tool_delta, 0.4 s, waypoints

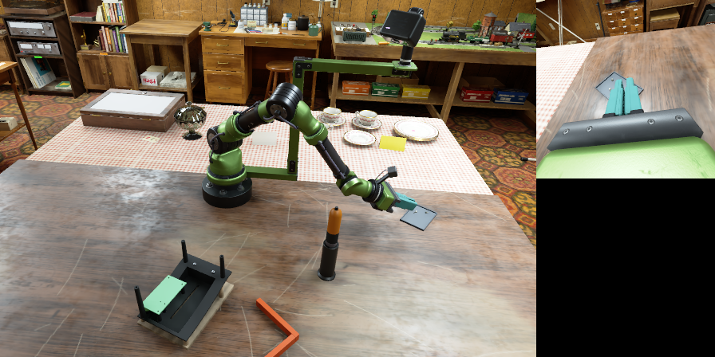R 444 675 906, 92 38 9, 10 0 -99, 7. Camera 1515, 1 55 84, 100 -2 0

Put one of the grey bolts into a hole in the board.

R502541350511495496501
